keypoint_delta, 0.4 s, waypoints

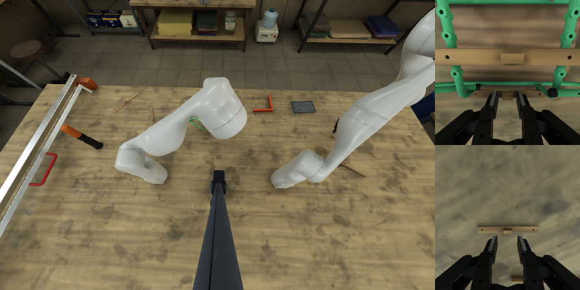R 708 736 407, 0 100 0, 85 0 -52, 34. L -5 744 445, 0 100 0, 100 0 -6, 31. Camera 803, 0 91 41, 100 0 0

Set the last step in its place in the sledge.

R500531502 L500500500
